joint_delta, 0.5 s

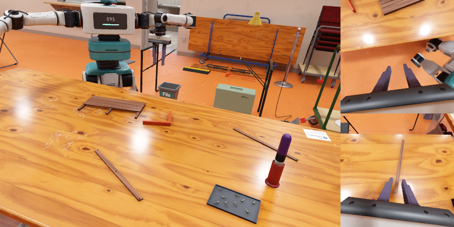R joints 93 65 -115 50 -96 52 45, 541 -724 78, 28 -40 -87, -80 -61 2, 32. L joints 98 61 -88 123 -82 96 22, 374 250 178, 0 0 -100, -64 -77 0, 44. Torso joints 316. Base. Camera 1795 -221 570, -83 34 -44, 34 94 7

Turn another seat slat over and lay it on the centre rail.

R491497503488503485507498 L500500500500500500500500 B500500500
